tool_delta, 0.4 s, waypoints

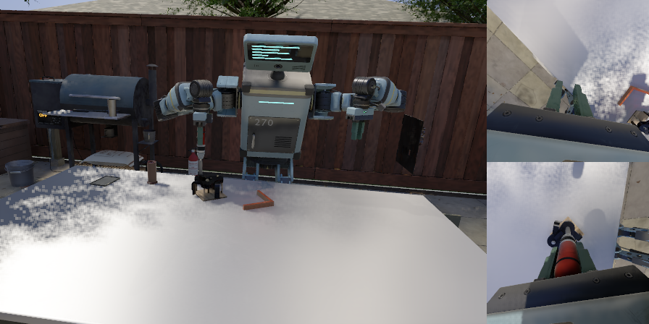R -161 292 1292, 0 100 0, 1 0 100, 33. L 487 251 1326, 0 100 0, -87 0 -50, 22. Base. Camera 522, 1 28 96, 100 -5 0

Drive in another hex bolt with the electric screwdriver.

R500499502500500500467 L500501500500500500500
